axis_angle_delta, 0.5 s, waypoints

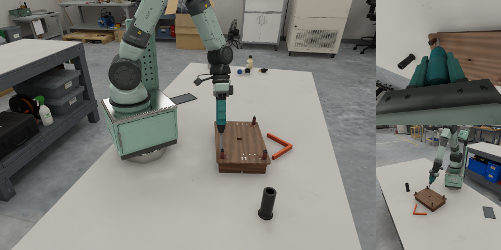R 214 257 214, 34 -16 -93, -82 43 -37, 36. Camera 920 -245 697, -76 39 -52, 46 89 -2

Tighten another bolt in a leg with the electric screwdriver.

position: -0.5 0.3 0.8; rotation: -0.76 -0.38 -0.52 0.9; gripper: 0.0
